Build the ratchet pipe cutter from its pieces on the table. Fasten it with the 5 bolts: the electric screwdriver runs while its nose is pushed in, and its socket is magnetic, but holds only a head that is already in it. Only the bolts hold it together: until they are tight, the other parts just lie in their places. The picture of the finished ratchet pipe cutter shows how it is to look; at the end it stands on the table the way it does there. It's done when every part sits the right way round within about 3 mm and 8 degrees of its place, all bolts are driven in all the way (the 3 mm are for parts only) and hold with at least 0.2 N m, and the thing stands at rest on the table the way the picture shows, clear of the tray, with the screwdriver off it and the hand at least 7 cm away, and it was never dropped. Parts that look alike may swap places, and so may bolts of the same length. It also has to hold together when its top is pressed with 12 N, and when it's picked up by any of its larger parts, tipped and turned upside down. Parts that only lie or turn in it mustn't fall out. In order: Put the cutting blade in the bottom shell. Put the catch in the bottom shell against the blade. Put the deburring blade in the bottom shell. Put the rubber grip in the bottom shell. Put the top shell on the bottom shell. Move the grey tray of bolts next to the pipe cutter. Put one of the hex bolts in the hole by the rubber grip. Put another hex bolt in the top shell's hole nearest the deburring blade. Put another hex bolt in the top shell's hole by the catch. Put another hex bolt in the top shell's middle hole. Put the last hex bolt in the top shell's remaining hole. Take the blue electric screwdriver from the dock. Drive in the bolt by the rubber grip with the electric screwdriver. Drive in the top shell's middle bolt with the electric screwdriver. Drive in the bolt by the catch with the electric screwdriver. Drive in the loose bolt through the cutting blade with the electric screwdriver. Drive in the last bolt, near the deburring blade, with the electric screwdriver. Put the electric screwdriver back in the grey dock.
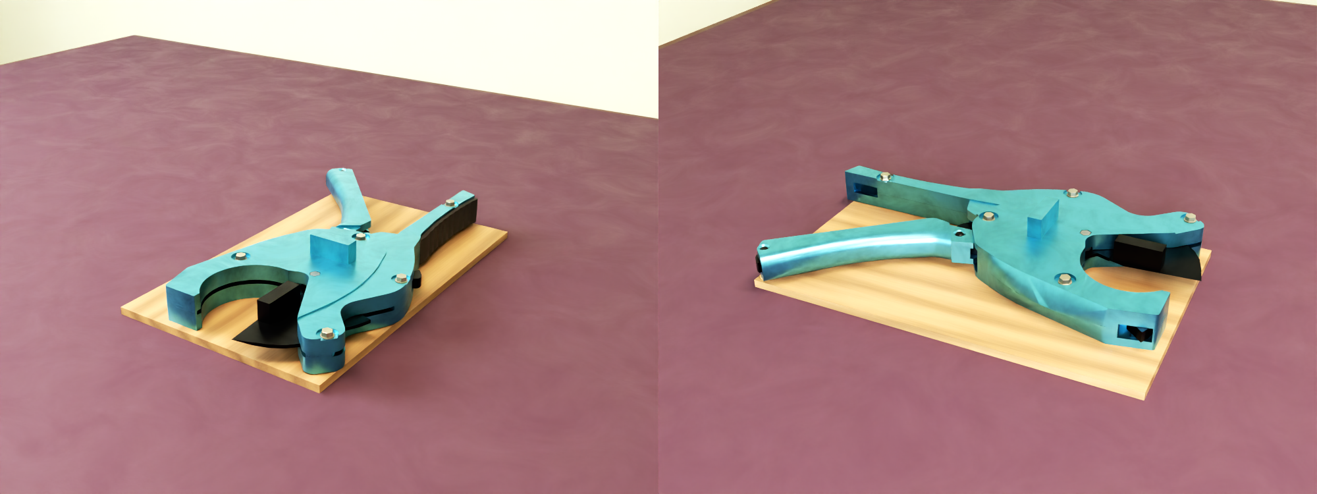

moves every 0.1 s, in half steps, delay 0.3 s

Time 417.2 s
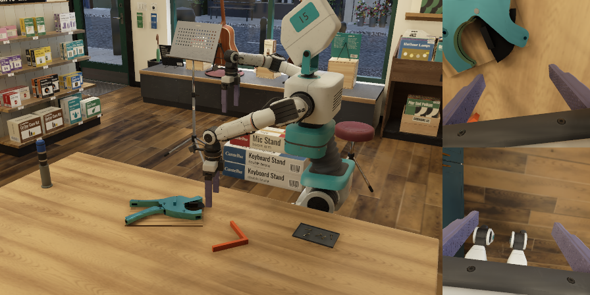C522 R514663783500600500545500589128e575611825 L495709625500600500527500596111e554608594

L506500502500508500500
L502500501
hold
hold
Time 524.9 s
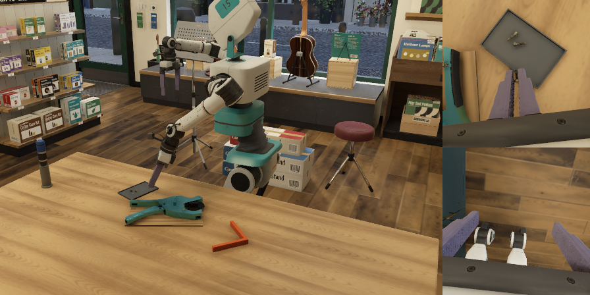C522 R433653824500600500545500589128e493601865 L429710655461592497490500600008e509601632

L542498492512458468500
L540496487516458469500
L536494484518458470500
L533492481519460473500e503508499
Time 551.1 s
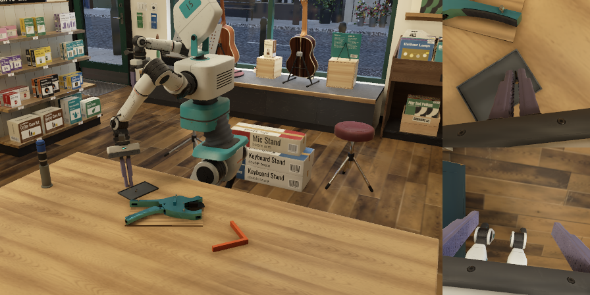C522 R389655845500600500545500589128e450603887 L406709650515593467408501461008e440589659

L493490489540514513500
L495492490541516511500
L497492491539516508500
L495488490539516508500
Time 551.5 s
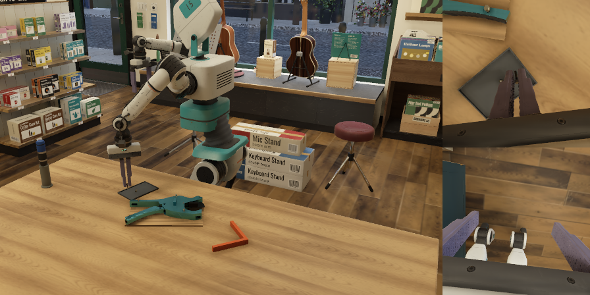C522 R389655846500600500545500589128e450603887 L405706647502600495405500470008e455585659

L495486490541516509500
L497488491542514507500
L498492493539514504500
L496492492533512502500
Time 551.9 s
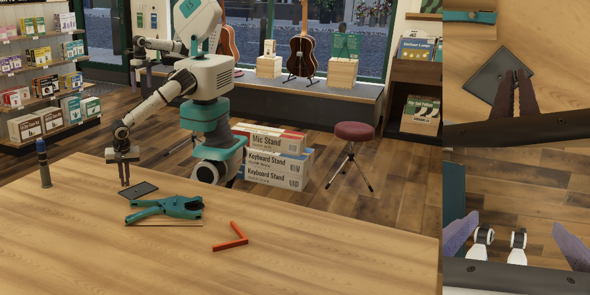C522 R389655845500600500545500589128e450603887 L403704645496597526402500481008e464597655

L494492492527510502500
L495494494518506502500
L499498497508504501500
L500500500502502501500
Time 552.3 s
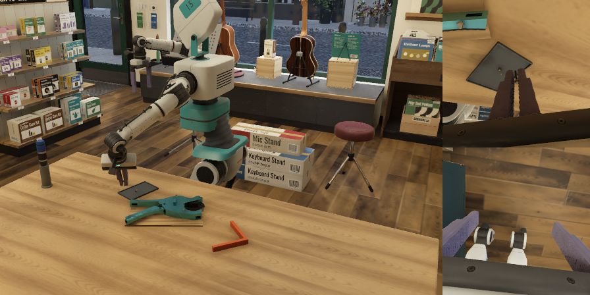C522 R389655845500600500545500589128e450603887 L403702643496585552400501491008e459610652

hold
L501500498
hold
hold
hold
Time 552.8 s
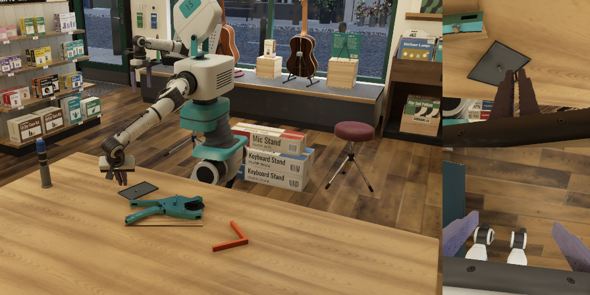C522 R389655845500600500545500589128e450603887 L402701643497582557400500494008e454615651

B498500500
B490500500
B477500499
B464500499
L502500501502500501500 B452500499
B444500499
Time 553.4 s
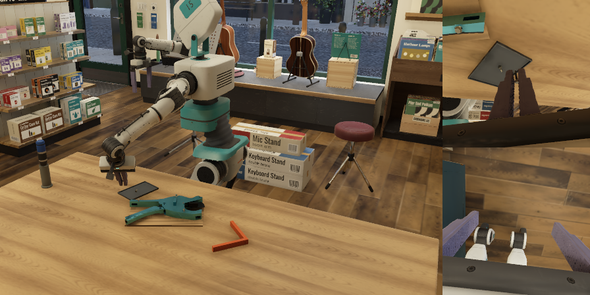C522 R390655845500600500545500589128e451603886 L403701642497582557400501494008e455615650

R502498501 L500500500 B440500499
B440500499
B443500499
L497500501 B450500499
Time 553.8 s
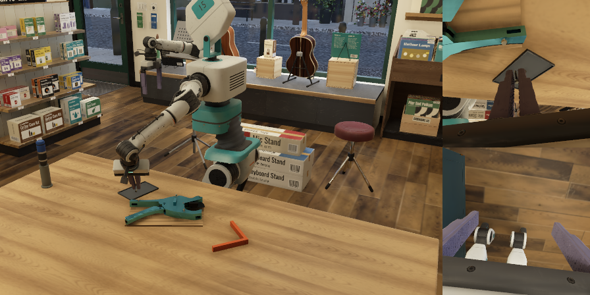C522 R408655836500600500546500589128e469603878 L420701634497582558400501494008e472615642

B461500499
L497500501 B473500499
B487500499
L500500500
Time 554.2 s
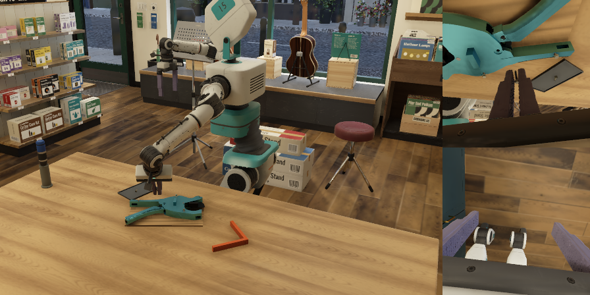C522 R431655826500600500546500589128e492603867 L442701623497582558400500494008e494615631

hold
R498502499
L503500499
hold
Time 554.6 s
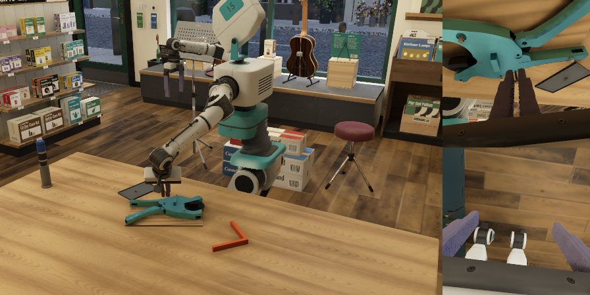C522 R438655822500600500546500589128e499603863 L448701620497582558400500494008e500615627

hold
hold
hold
hold
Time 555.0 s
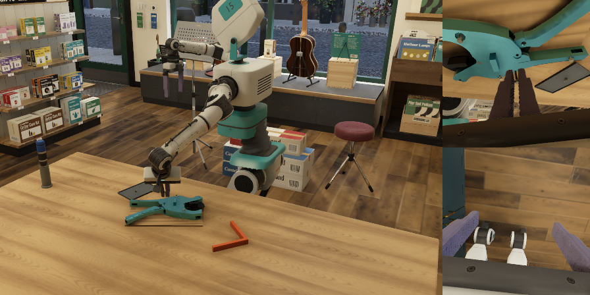C522 R437655823500600500546500589128e498603864 L448701620497582558400501495008e500615628

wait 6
L497504495
L496510492
L493514489
L492516487
L494516487497498501500
L497516491e496516499
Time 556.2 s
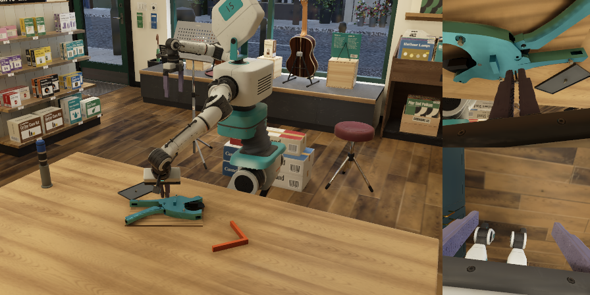C522 R437655823500600500546500589128e498603863 L448702619497582558400501494008e499616628

Re500500500 L500510494
L501504498e502514501
Re499496502
Le503510499
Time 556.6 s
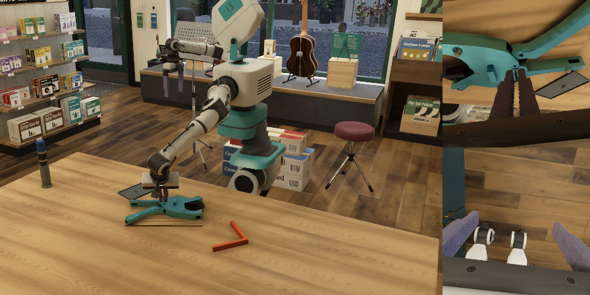C522 R437655823500600500546500589128e498604863 L447706616496582557400500494008e496619627

L500500500
hold
L500500500
hold
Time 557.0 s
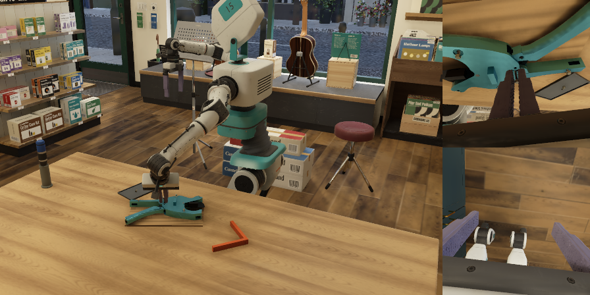C522 R437654822500600500546500589128e498603863 L447706616497582557400500494008e496620627

hold
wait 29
L500500500499500504500
L499502502499500508500
L501504503499500508500
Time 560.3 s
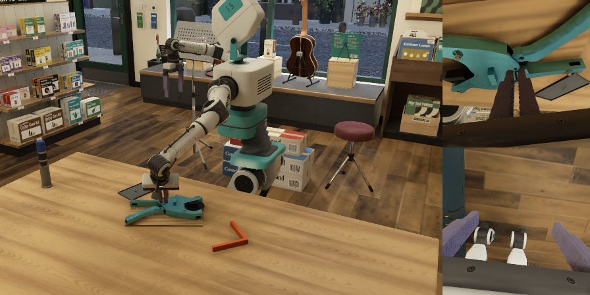C522 R437655823500600500546500589128e498603863 L447706616496582557400500494008e496620627

L499502502498500506500
L500500500
hold
hold
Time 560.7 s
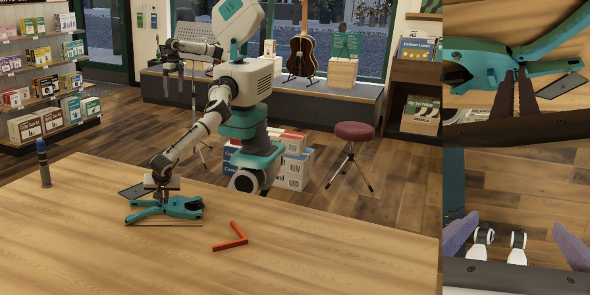C522 R437655823500600500546500589128e498603863 L447707617493582557400496494008e499620627

hold
hold
hold
hold
L501500498
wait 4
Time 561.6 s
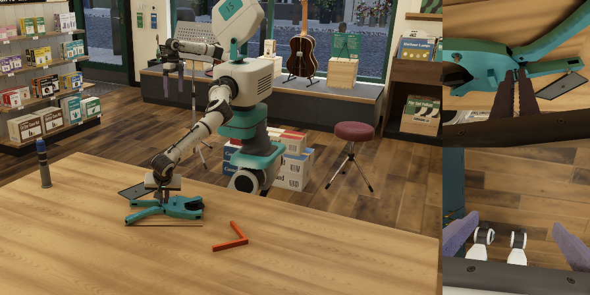C522 R437655823500600500546500589128e498603863 L447707616492583556400495494008e500620627

hold
hold
hold
R500502500 L500502500
R500506500 L500508500e502514501
R500512500 L500512500
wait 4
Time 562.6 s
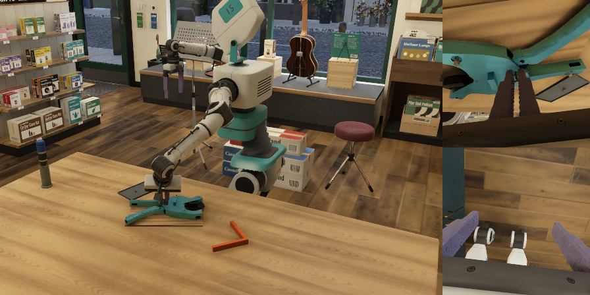C522 R437657823500600500546500589128e498606863 L447709616492583556400495494008e500622627

hold
hold
hold
L500500500500500500514
L500500500500500500508
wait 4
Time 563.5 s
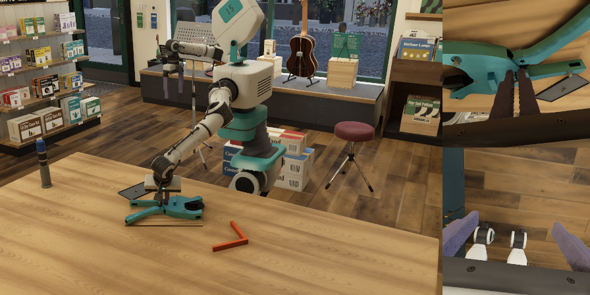C522 R437657822500600500546500589128e498606863 L447709616492583556400495494008e500622627

hold
L500496500
L500490500
L500482500
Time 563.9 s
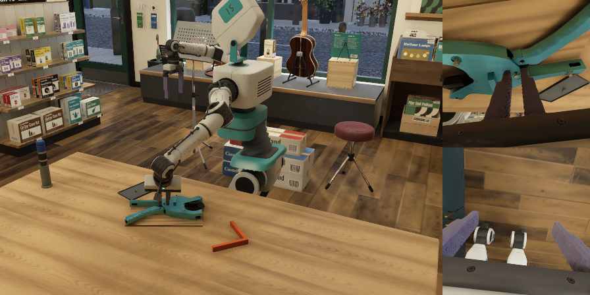C522 R437657822500600500546500589128e498606863 L447709616492583556400495494016e500622627

L500476500
L500478500
L500486500
L499492502
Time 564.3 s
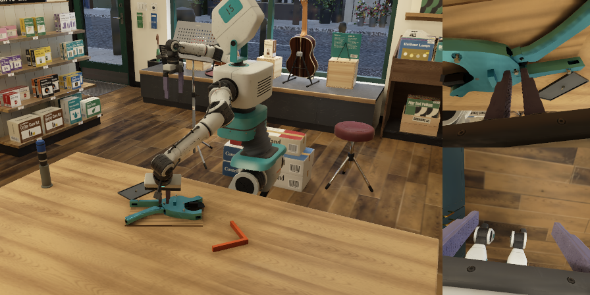C522 R437657822500600500546500589128e498606863 L447706616492583556400495494016e501621627

hold
L500500500
hold
hold
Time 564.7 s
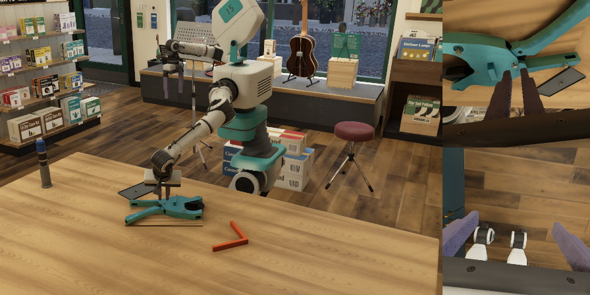C522 R437657822500600500546500589128e498606863 L447703616492583556400495494016e502619628

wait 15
L499500502500498500500
L496500505496492499500
L491502510492482499500
L484504516486470498500
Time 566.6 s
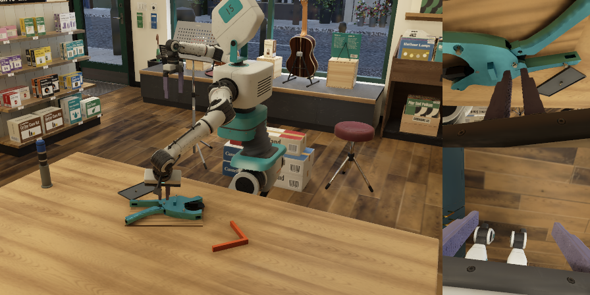C522 R437657822500600500546500589128e498606863 L447703616492583556400495494016e502619628

L478504522483460495500
L472502529479450493500
L469504532478446491500
L466504533478444489500
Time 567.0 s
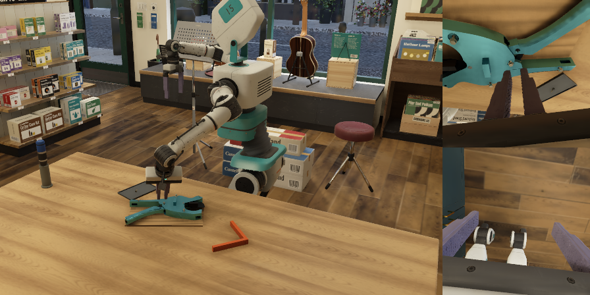C522 R437657822500600500546500589128e498606863 L444704619485587547403495477016e508616628

L466506535481442486500
L466506533482442484500
L464504533485444483500
L466504533487444481500
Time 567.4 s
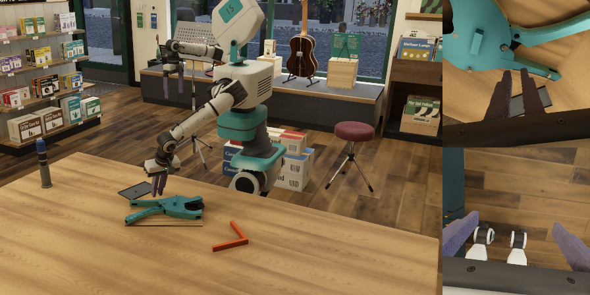C522 R437657822500600500546500589128e498606863 L437705626478594524419496441016e513603631

L468506534488444479500e395452527
L470506535490444478500
L470504535493442477500
L469506532495442475500
